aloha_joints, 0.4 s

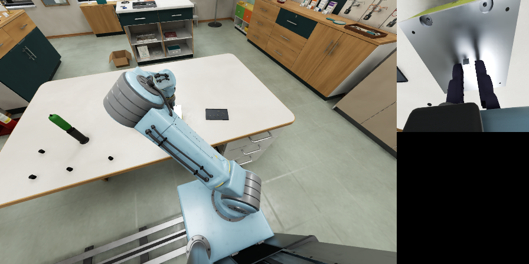R joints -53 47 -57 101 26 70 151, 553 149 869, 0 0 -100, 19 98 0, 17. Torso joints 430. Base. Camera 9 163 1407, 55 -17 -81, -30 -95 0
[-0.929, 0.816, -1.000, 1.755, 0.453, 1.217, 2.628, 0.23, 0.430, 0.000, 0.000, 0.000]

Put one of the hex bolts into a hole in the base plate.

[-0.841, 0.726, -0.982, 1.797, 0.373, 1.194, 2.432, 0.27, 0.430, 0.000, 0.000, 0.000]
